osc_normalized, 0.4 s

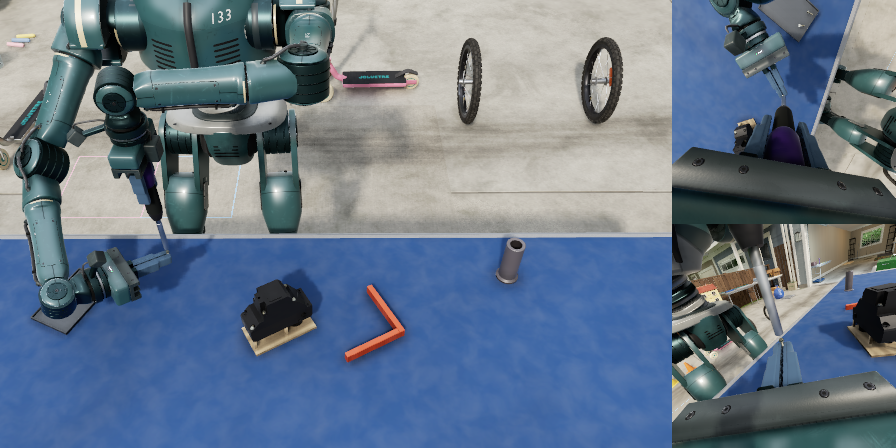R 436 -65 114, -59 79 -15, 80 60 0, 2. L 428 -58 295, 1 0 -100, -100 5 -1, 35. Base. Camera 1233 290 1035, -69 -1 -72, 0 100 -1

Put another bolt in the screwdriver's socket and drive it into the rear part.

[0.003, -0.001, 0.003, 0.000, 0.000, 0.000, 1.00, 0.009, 0.001, -0.050, 0.000, 0.001, 0.013, 1.00, 0.000, 0.000, 0.000]
